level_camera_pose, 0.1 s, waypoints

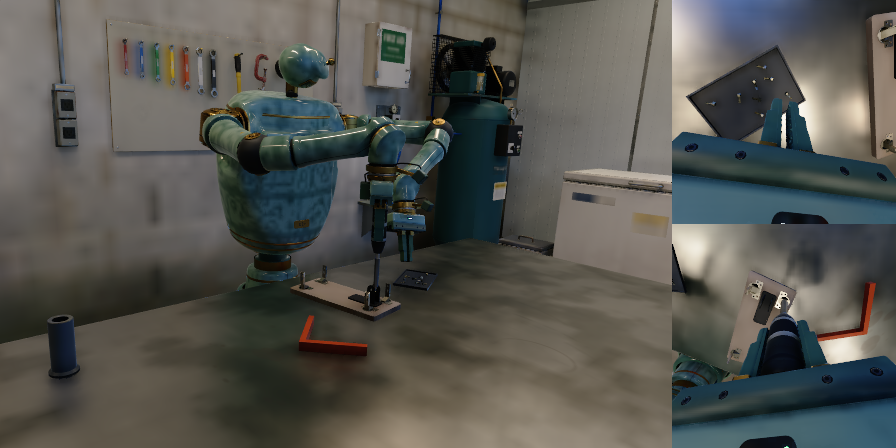R 104 249 1081, 0 100 1, -5 1 -100, 33. L 211 375 1343, 5 92 -39, -89 -13 -43, 7. Base. Camera 447, 1 21 98, 100 -4 0
R526562520500600501495501400033 L553594586505592461411487457007 B500500500

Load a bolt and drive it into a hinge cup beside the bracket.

R526566520501600501495501400000 L560595590502599484416494447008 B500501500
